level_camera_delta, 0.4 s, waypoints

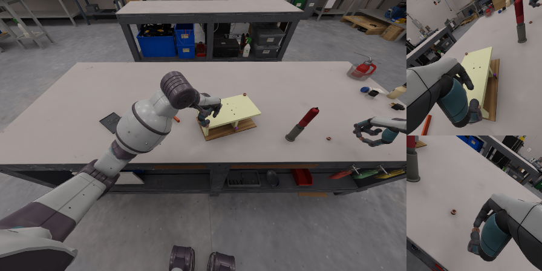R 757 538 368, -6 100 -4, -20 3 98, 3, tips 24 42 133, 27 74 135, 9 55 79. L 34 459 422, 8 100 2, -64 7 -77, 14, tips 24 -34 133, 26 -82 135, 9 -54 92. Base. Head 8 54. Camera 598, 0 81 59, 100 0 0

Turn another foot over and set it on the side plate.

R408423499477525529497t500505498i501495498m500500500 L592458484507497443501t500500500i500500500m500499499 E499500
